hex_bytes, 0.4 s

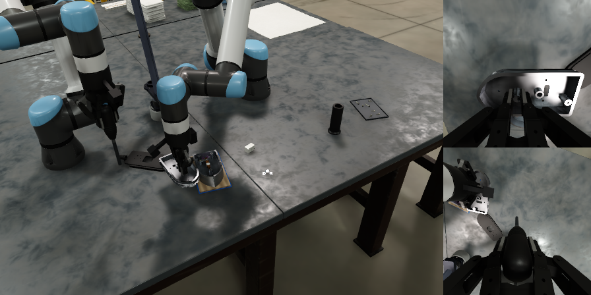R -339 549 846, -1 100 0, -72 -1 -70, 35. L -161 764 880, 0 100 0, -53 0 85, 12. Camera 865, -3 62 78, 100 5 0

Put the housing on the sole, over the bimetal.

8007FF800800800800FFF45491C6B28067EBAB4FFF
